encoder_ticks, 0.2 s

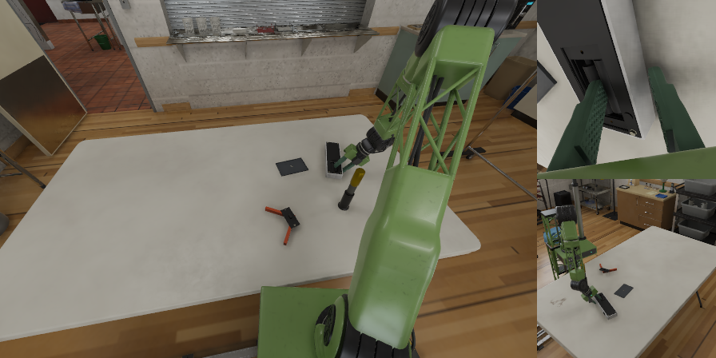R joints 20 47 114 51 39 -60, 761 -135 18, 7 50 -86, -11 -86 -50, 42. Torso joints 587. Base. Head 2 48. Camera 19 197 747, 67 2 -74, 3 -100 0
2280,2579,3346,2630,2492,1370,42,587,0,0,2048,2070,2593

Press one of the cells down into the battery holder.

2281,2580,3346,2629,2491,1370,41,587,0,0,2048,2070,2593
